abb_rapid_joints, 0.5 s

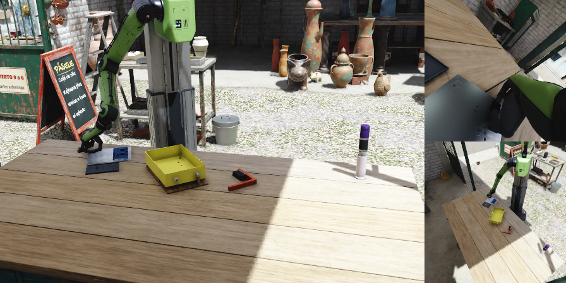R joints -22 34 74 -69 112, 175 -521 770, -8 3 -100, -26 -96 -1, 7, tips 17 31 107, 18 61 108, 7 45 63, -10 43 56. Torso joints 876. Base. Camera 2233 -792 1590, -85 38 -37, 42 91 -3
MoveAbsJ [-22.1,34.3,73.8,-68.5,112.1], vmax, fine, tool0;
g_MoveTo 7.4;
Set_thumb [17.1,30.9,106.7];
Set_index [17.9,61.4,107.8];
Set_middle [6.6,45.2,62.5];
Set_ring [-10.0,43.4,55.5];
Set_torso [876.4];
Set_base [0.0,0.0,0.0];

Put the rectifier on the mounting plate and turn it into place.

MoveAbsJ [-22.2,34.3,73.8,-68.4,112.1], vmax, fine, tool0;
g_MoveTo 11.8;
Set_thumb [17.2,26.9,107.1];
Set_index [17.6,64.5,107.8];
Set_middle [6.6,45.2,62.4];
Set_ring [-10.0,43.5,55.5];
